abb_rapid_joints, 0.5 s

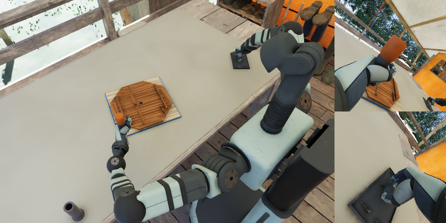R joints 133 40 -9 85 14 -1 -12, 537 -534 17, 0 0 -100, 81 -58 0, 4, tips 15 27 91, 15 52 92, 5 36 62, -8 34 55. L joints 146 69 -10 109 -51 -22 6, 482 269 192, 10 -99 5, -99 -10 0, 0, tips 29 -53 87, 17 -31 58, 4 -30 58, -8 -28 53. Torso joints 593. Base. Camera -74 531 994, 48 -39 -79, -66 -75 -4
T_ROB_R: MoveAbsJ [133.1,39.8,-9.0,84.5,13.6,-0.8,-12.5], vmax, fine, tool0;
T_ROB_R: g_MoveTo 4.2;
T_ROB_R: Set_thumb [14.5,27.3,90.8];
T_ROB_R: Set_index [14.9,51.9,91.9];
T_ROB_R: Set_middle [5.2,36.2,62.0];
T_ROB_R: Set_ring [-8.3,33.7,55.3];
T_ROB_L: MoveAbsJ [145.9,69.4,-9.8,108.8,-51.2,-22.2,5.8], vmax, fine, tool0;
T_ROB_L: g_MoveTo 0.0;
T_ROB_L: Set_thumb [29.4,-53.4,86.7];
T_ROB_L: Set_index [16.6,-30.6,58.5];
T_ROB_L: Set_middle [3.9,-30.2,57.8];
T_ROB_L: Set_ring [-8.1,-27.9,52.6];
Set_torso [593.1];
Set_base [0.0,0.0,0.0];

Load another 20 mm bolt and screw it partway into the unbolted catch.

T_ROB_R: MoveAbsJ [130.3,39.6,-7.6,83.5,13.2,0.2,-11.6], vmax, fine, tool0;
T_ROB_R: g_MoveTo 4.5;
T_ROB_R: Set_thumb [14.5,27.1,90.8];
T_ROB_R: Set_index [14.8,51.6,91.9];
T_ROB_R: Set_middle [5.2,36.3,62.1];
T_ROB_R: Set_ring [-8.2,33.7,55.4];
T_ROB_L: MoveAbsJ [146.3,69.1,-10.2,108.9,-51.2,-22.1,5.7], vmax, fine, tool0;
T_ROB_L: g_MoveTo 0.6;
T_ROB_L: Set_thumb [28.4,-55.4,85.2];
T_ROB_L: Set_index [17.7,-38.5,46.4];
T_ROB_L: Set_middle [5.0,-39.2,47.8];
T_ROB_L: Set_ring [-8.8,-37.7,44.7];
